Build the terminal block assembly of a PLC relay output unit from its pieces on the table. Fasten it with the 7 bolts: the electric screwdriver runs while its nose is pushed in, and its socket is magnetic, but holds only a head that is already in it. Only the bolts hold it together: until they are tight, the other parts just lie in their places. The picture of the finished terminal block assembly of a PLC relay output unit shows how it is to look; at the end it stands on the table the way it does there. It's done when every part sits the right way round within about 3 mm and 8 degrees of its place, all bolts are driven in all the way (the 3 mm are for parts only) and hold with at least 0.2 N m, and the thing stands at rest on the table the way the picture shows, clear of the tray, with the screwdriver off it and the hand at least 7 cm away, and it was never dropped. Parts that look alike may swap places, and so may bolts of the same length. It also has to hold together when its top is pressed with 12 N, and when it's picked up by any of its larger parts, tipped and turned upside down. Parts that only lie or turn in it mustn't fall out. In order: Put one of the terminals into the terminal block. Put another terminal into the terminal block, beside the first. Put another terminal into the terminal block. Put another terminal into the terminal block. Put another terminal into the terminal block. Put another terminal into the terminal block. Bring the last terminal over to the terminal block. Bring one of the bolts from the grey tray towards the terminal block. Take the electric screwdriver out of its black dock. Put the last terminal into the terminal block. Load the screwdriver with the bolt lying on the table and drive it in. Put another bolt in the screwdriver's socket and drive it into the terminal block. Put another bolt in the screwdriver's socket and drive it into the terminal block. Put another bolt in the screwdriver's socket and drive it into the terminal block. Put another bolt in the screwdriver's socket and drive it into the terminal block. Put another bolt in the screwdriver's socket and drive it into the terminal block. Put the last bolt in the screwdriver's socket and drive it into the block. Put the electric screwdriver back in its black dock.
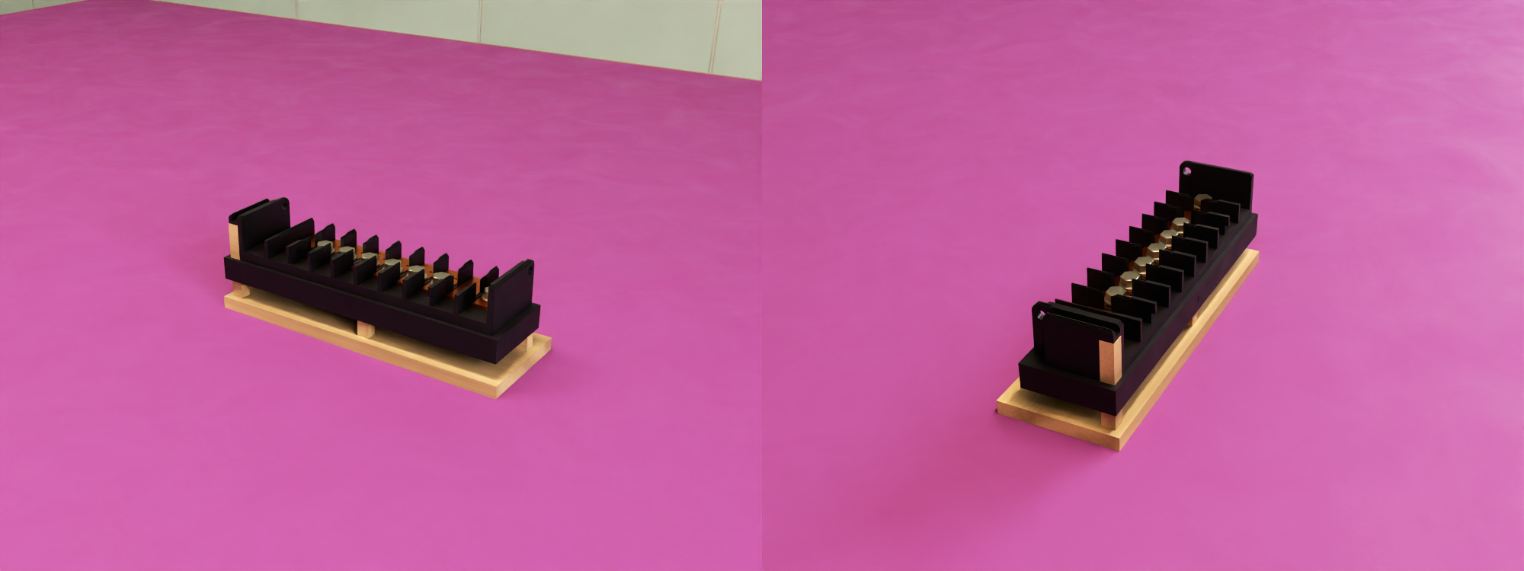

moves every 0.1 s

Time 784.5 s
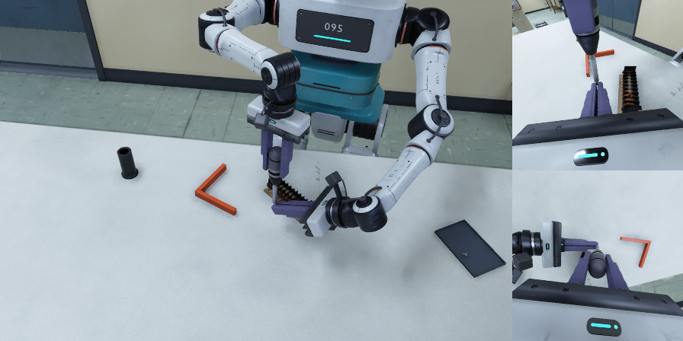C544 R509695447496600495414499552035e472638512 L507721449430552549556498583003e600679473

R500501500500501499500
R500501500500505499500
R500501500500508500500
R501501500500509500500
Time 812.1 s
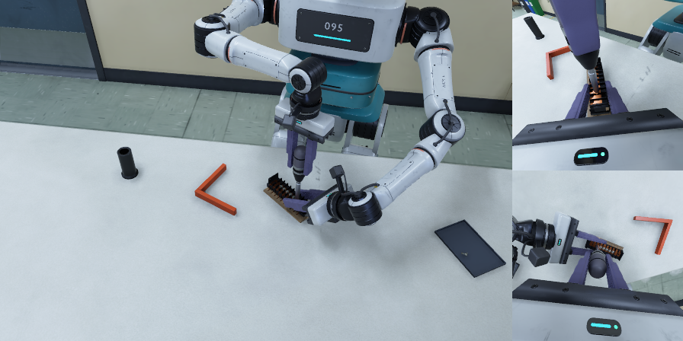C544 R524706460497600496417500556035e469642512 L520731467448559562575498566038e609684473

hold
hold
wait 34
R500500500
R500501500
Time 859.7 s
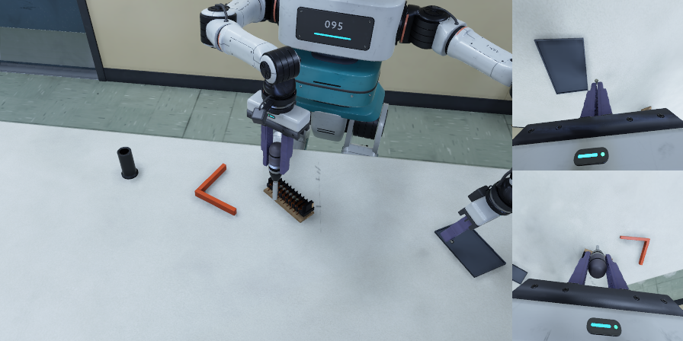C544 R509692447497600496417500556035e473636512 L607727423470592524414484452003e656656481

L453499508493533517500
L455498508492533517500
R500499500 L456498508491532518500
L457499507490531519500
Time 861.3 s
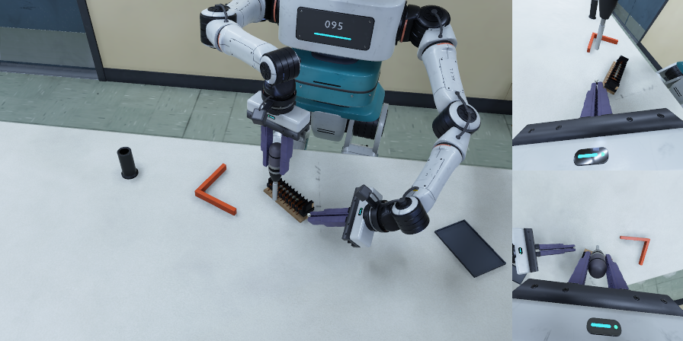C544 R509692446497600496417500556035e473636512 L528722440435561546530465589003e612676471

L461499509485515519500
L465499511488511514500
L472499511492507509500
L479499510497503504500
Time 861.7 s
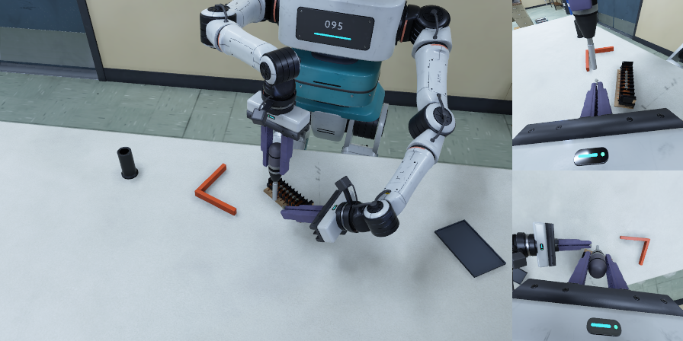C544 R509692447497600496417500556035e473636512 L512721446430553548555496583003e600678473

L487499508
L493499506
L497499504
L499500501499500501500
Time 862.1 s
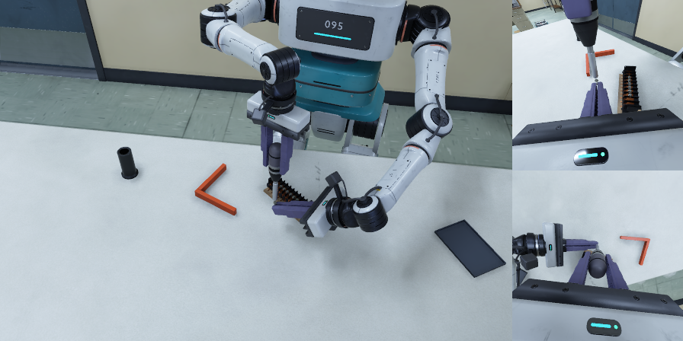C544 R509692446497600496417500556035e473636512 L507721449430553548555497583003e600679473

hold
L500500500500500500500
hold
hold
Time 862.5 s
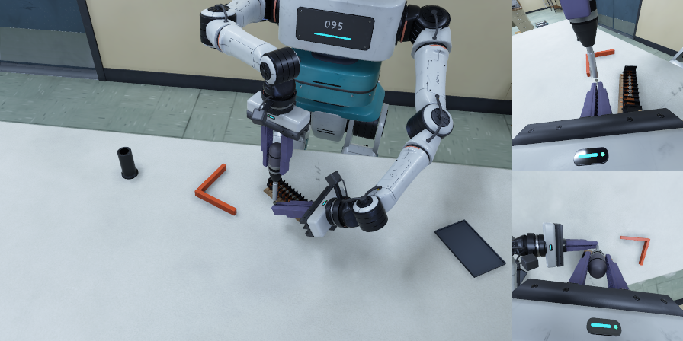C544 R509692446497600496417500556035e473636512 L507721449430553548555498583003e600679473

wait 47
R500500500
R500502501
R500504501
R500505501 L501499500
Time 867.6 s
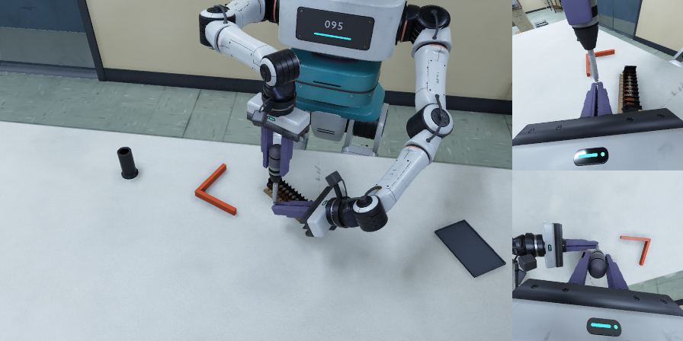C544 R509694447497600496417500555035e473636512 L507721449430553548555498583003e600679473

R500505501
R500503500
R500502500500505500500
R500502501500512500500
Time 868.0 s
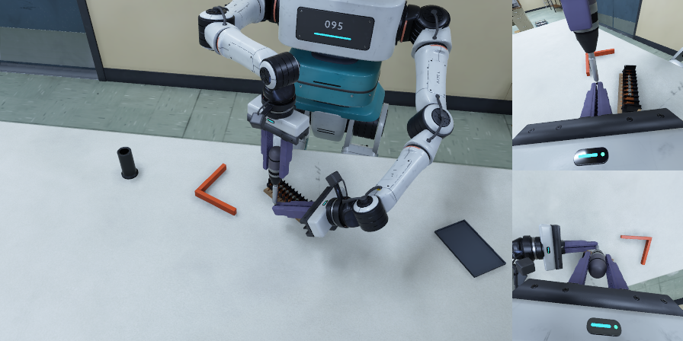C544 R509695447497600496420500560035e472637512 L508721449430553548555498583003e600679473

R499502501500520500500
R499501500500526501500
R500501500500530501500
R500501500500531501500
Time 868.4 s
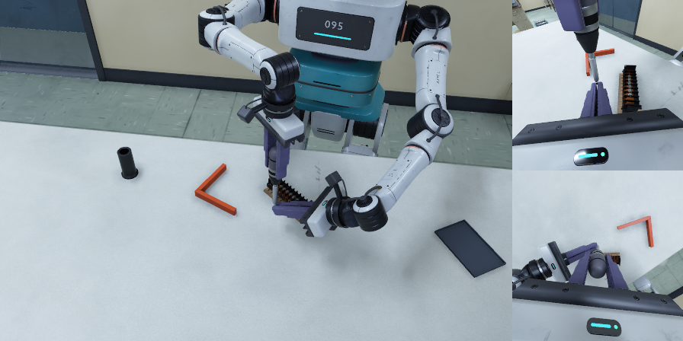C544 R509695446495600498446499584035e472637512 L508721449430553548555498583003e600679473

R499501501500531500500
R499501501500531500500
R500501500500531500500
R500501500500531501500
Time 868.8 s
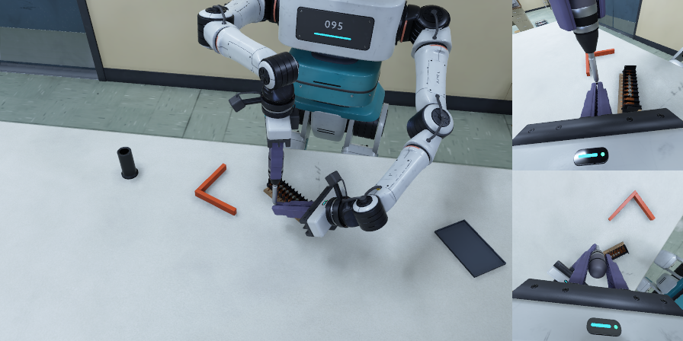C544 R508695446495600500496499600035e472637512 L508721449430553548555498583003e600679473

R500501500500530501500
R500501501500530500500
R500501501500531500500
R500501501500531501500
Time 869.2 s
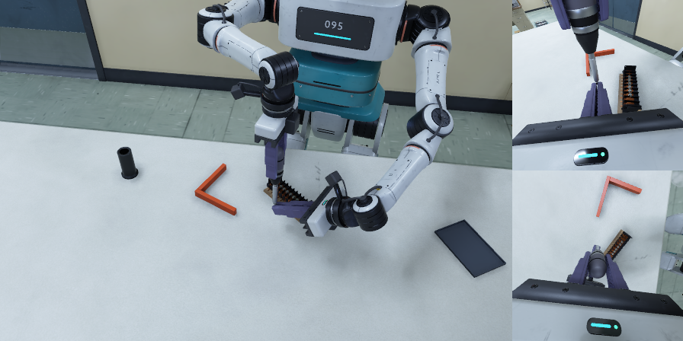C544 R507695445496600503542499591035e471636513 L508721449430553548555498583002e600679473

R500501501500531501500
R501502501501531501500 L500499500
R501501500501531500500
R501501500500531500500
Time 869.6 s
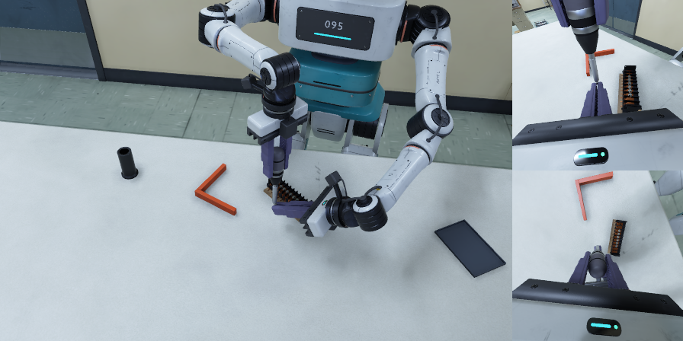C544 R506695446497600505579499561035e472636512 L508721449430553548555498583003e600679473

R501501501500530500500
R500501501500530500500
R500501500500528500500
R500501500500524500500
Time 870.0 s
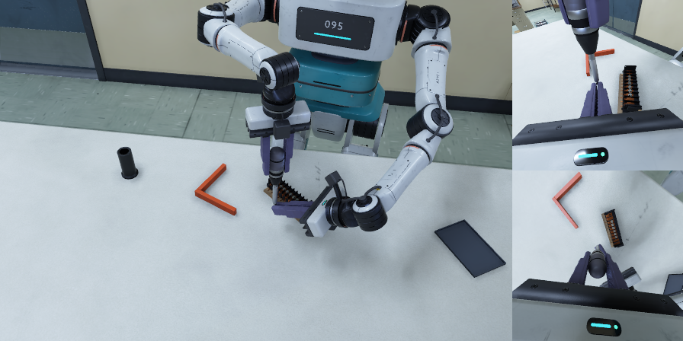C544 R506695446499600505597499526035e472635513 L507721449430553548555498583003e600679473

R500501500500515500500
R499501500501503500500
R499501500501493501500
R500501501500487501500
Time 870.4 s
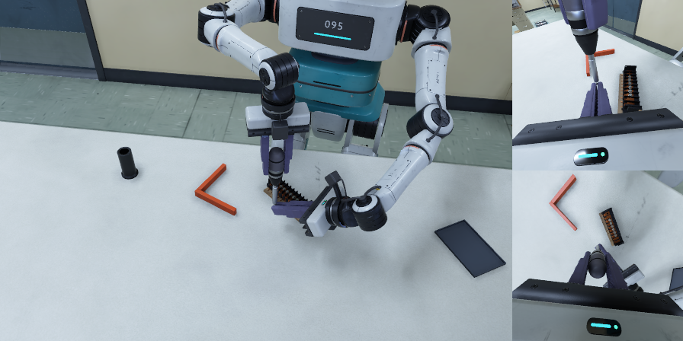C544 R506695446500600506598499519035e472635513 L507721449430553548555498583003e600679473

R500501501500488501500
hold
R500501500501498500500
hold
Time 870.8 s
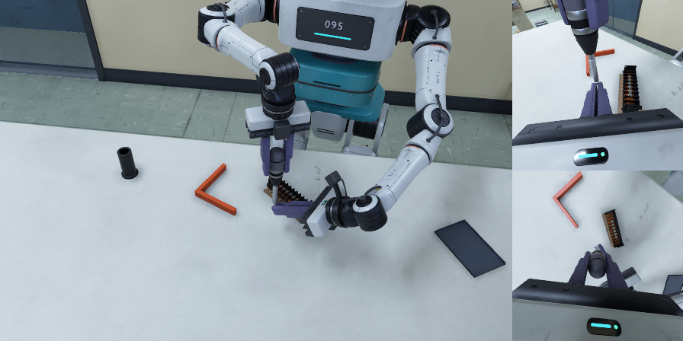C544 R506695446499600506596499527035e472635513 L507721449430553548555498583003e600679473

hold
hold
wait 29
R500501501500493500500
R500501501500484500500
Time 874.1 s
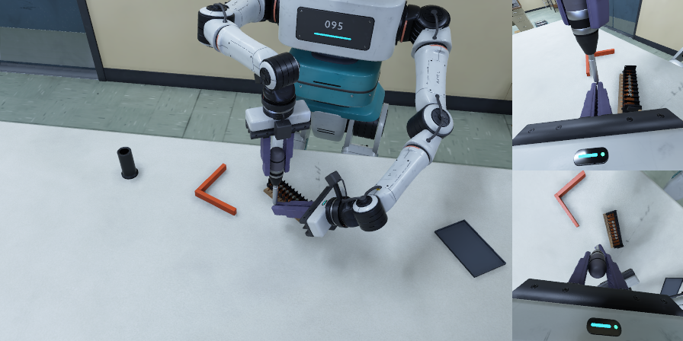C544 R506695446499600505594499534035e472635513 L507721449430553548555498583003e600679473

R499501501500477500500
R499500500501472500500
R499500500501470501500
R500500500500470501500
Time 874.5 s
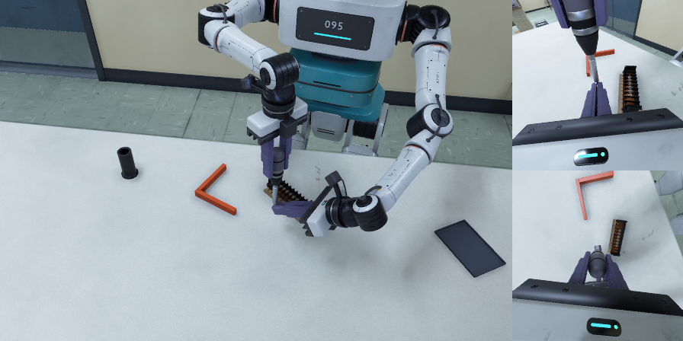C544 R507695445496600504571500570035e472636512 L507721449430553548555498583002e600679473

R500500501500471500500
R500501501500471500500
R500501500500474500500
R500500500501480500500
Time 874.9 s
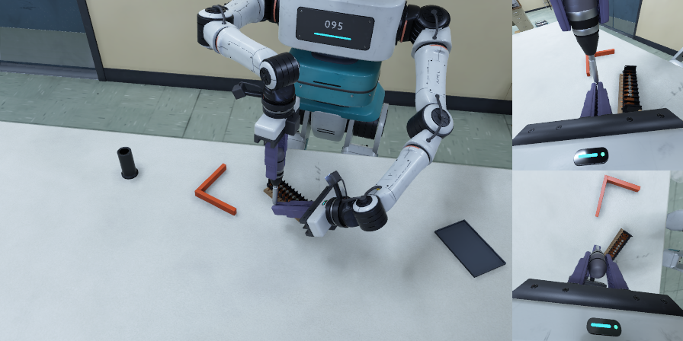C544 R507695445495600502541500591035e471637512 L507721449430553548555498583003e600679473

hold
R500500501500502500500
R500499501500509500500
R500499501501512500500
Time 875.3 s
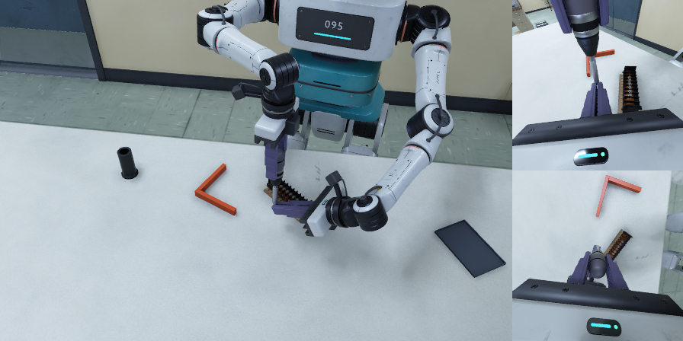C544 R507696445495600502541500591035e471637512 L507721449430553548556498583002e600679473

R500499500501510500500
hold
hold
hold
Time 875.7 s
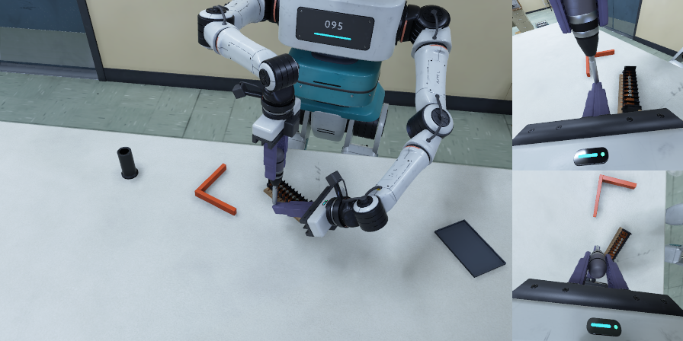C544 R507696445496600503547499588035e472637512 L507721449430552548555498583000e600679473

hold
hold
hold
hold
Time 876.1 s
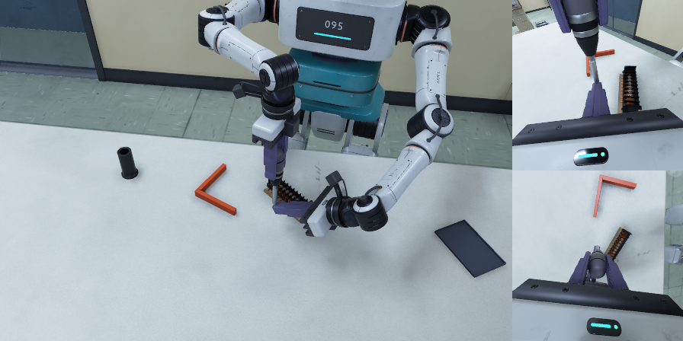C544 R507696445496600503547499588035e472637512 L508721449430553548555498583000e600679473

hold
hold
hold
hold
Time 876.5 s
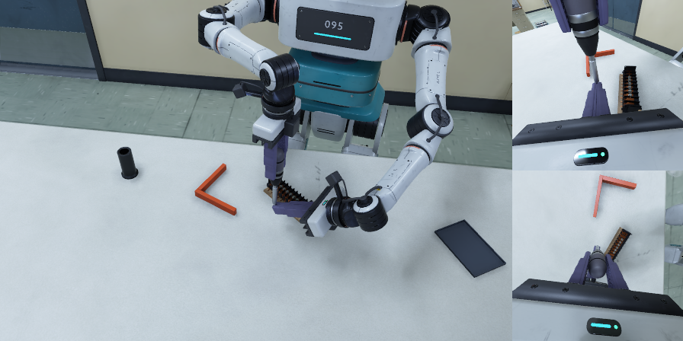C544 R507696445496600503547499588035e472637512 L508721449430553548555498583000e600679473

hold
hold
hold
hold
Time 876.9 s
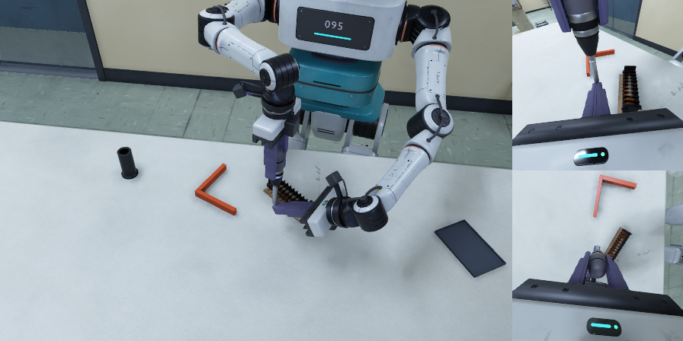C544 R507696445496600503547499588035e472637512 L508721449430553548555498583000e600679473

hold
hold
hold
hold
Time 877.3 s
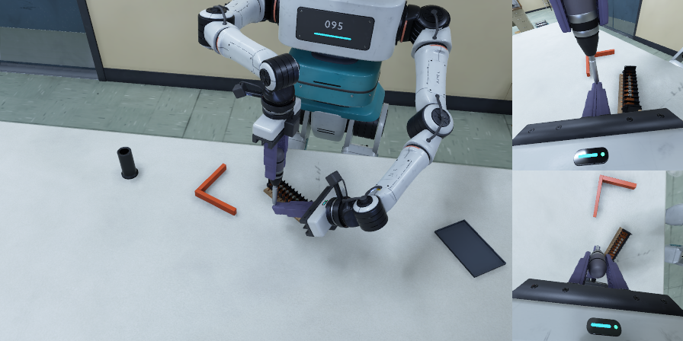C544 R507696445495600503547499588035e472637512 L508721449430553548555498583000e600679473

hold
hold
hold
hold
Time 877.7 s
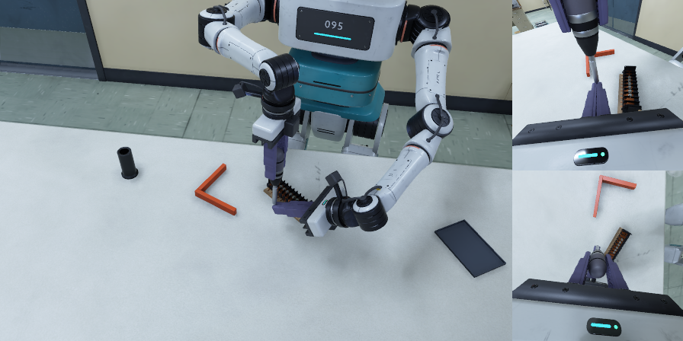C544 R507696445496600504547499588035e472637512 L507721449430553548556498583000e600679473

hold
hold
hold
hold
